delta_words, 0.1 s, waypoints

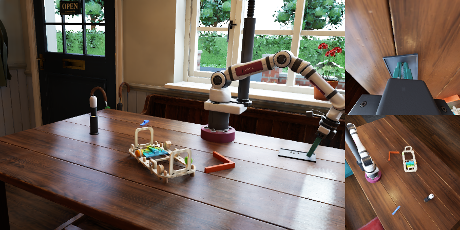R 596 450 1194, -27 94 21, -61 0 -79, 6. Camera 471, 1 24 97, 100 -3 0

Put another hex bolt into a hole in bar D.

R left 2 up 7 cw 10 close 3
